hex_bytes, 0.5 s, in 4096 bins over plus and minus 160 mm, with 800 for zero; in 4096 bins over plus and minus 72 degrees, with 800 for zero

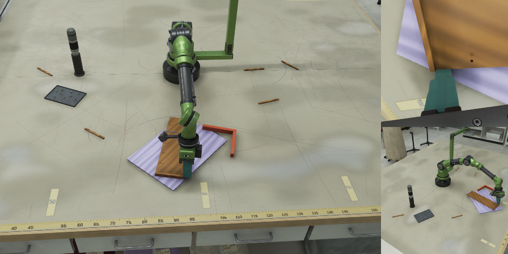R 15 1058 895, 0 98 -21, 10 21 97, 0. Camera 1079, 2 68 73, 100 -2 0

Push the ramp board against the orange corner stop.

800800800800800800FFF
